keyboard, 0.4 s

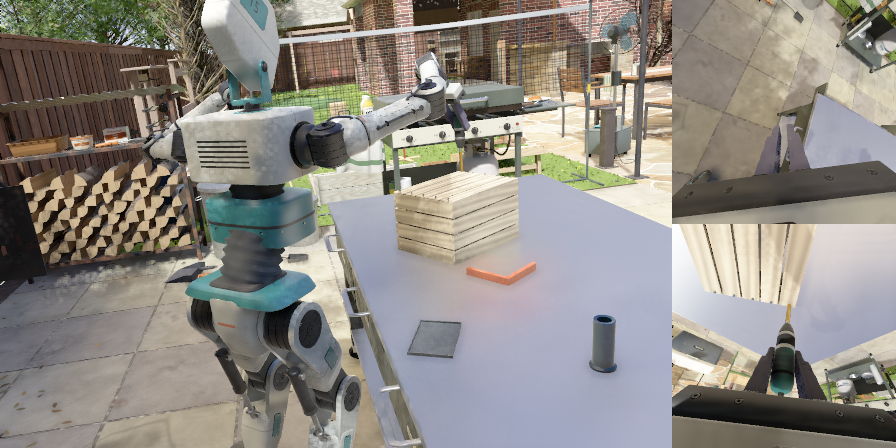R 386 277 1878, 44 82 38, -65 0 76, 34. L -323 313 2044, 18 87 46, 74 -43 52, 12. Base. Camera 1380, -3 29 96, 99 11 0

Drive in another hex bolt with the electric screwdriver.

R> f3 x34
